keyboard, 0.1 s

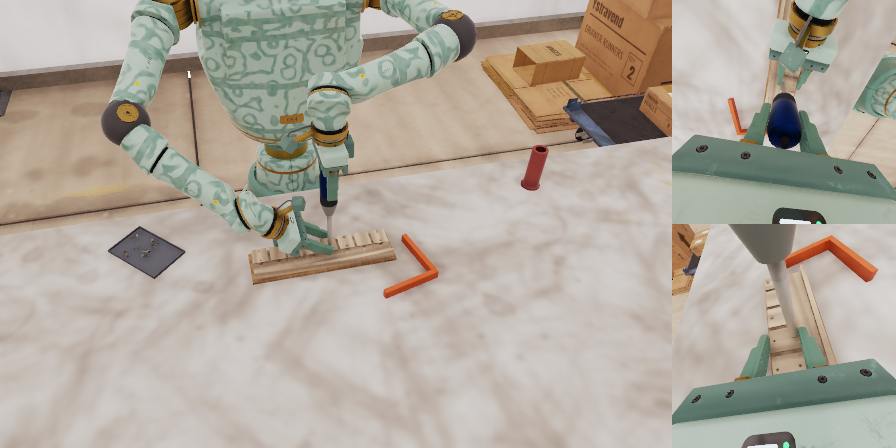R -21 920 912, 79 59 19, 23 0 -97, 40. L -11 750 899, 0 100 0, -23 0 97, 37. Base. Camera 1711, 0 69 73, 100 0 0

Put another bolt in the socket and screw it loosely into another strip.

R> x10 L> r4 x10
